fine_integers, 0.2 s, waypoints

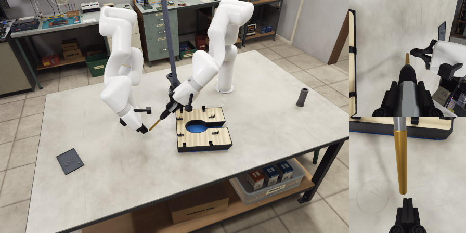R 365 -297 105, 8 45 -89, 98 -19 0, 0. L 390 -139 221, -15 -68 -72, -3 -72 69, 29. Camera 1276 -384 923, -74 21 -64, 32 95 -6
36501,-29724,10545,-21486,-17771,-5174,0,39011,-13867,22073,23740,-1092,-1617,2865

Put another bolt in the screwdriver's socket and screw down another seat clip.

36499,-29727,10576,-21483,-17783,-5177,0,39426,-13822,22675,23626,-1039,-1358,92
